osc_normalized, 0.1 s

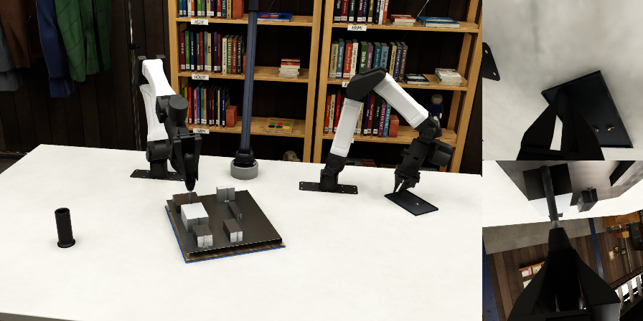R 378 -108 155, 78 47 -42, -51 86 0, 32. L 82 526 19, 9 -28 -95, 15 95 -27, 11. Camera 1689 208 791, -91 -12 -40, -14 99 2

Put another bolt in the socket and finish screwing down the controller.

[0.000, 0.000, 0.000, 0.000, 0.000, 0.000, 0.40, 0.016, 0.014, 0.003, -0.007, 0.001, 0.003, 0.75]
